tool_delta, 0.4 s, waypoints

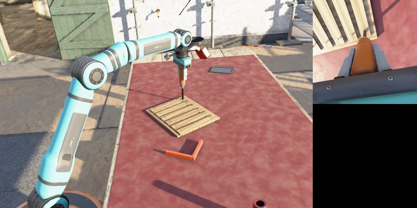R 91 669 1465, -1 100 4, -49 -4 87, 34. Base. Camera 832, -4 49 87, 100 8 0

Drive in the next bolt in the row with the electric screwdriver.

R502456503467500500490 B500500500
